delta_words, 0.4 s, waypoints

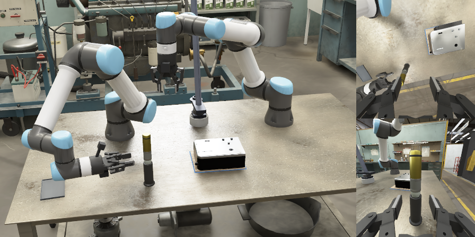R -226 913 1563, 95 1 30, 30 0 -95, 56. L -58 658 1694, 0 100 0, 99 0 -13, 58. Camera 1045, -1 43 90, 100 3 0

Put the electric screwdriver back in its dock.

done
